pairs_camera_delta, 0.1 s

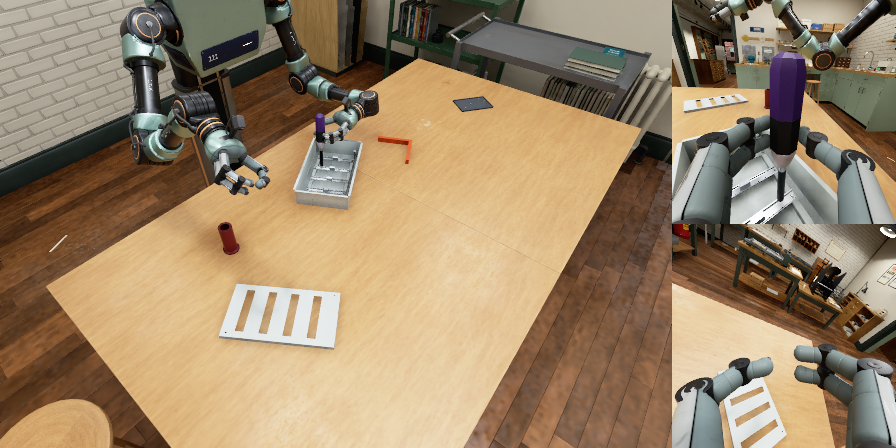R -162 -70 780, 61 76 -23, -53 17 -83, 20, tips 0 -19 129, 12 18 131, -12 18 131. L -46 -298 1293, -71 57 -41, -70 -50 50, 24, tips 0 21 145, 12 -20 146, -12 -20 146. Base. Camera 877, -1 -69 -72

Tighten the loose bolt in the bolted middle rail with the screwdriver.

R: position x=+0 y=+0 z=+0 thumb thumb_x=+0 thumb_y=+1 thumb_z=+0 index index_x=+0 index_y=+0 index_z=+0 middle middle_x=+0 middle_y=+0 middle_z=+0 | L: position x=+34 y=+3 z=-6 rotation rx=+0.0 ry=+0.0 rz=+0.0 grip=-15 thumb thumb_x=+0 thumb_y=-23 thumb_z=-11 index index_x=+0 index_y=+19 index_z=-7 middle middle_x=+0 middle_y=+16 middle_z=-6 | base forward=+0 left=+0 turn_left=+0.0
